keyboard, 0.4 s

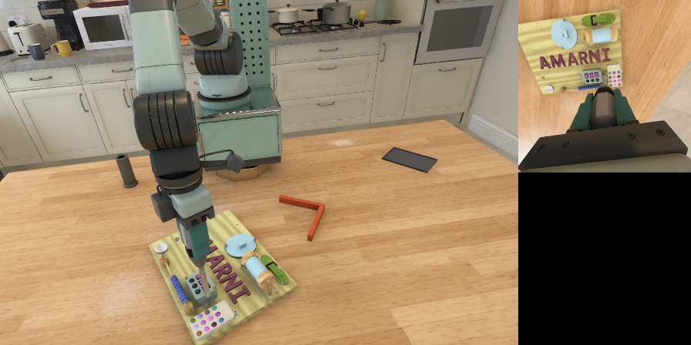R -134 385 390, -1 100 -1, 59 0 -81, 34. Camera 575, -4 54 84, 100 7 0

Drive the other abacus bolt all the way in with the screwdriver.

> a26 r15 s10 e2 x34
